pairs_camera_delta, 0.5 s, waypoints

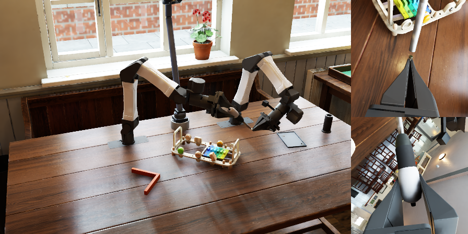R 255 -19 1703, 95 24 -20, 30 -88 37, 34. L 372 56 1811, -69 72 6, -42 -47 78, 2. Camera 952, -1 -90 -44

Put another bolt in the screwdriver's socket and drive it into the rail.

R: position x=+0 y=+0 z=+0 rotation rx=-0.2 ry=-0.5 rz=+0.3 grip=-10 | L: position x=-4 y=-4 z=-4 rotation rx=+0.2 ry=+0.2 rz=+0.0 grip=-2
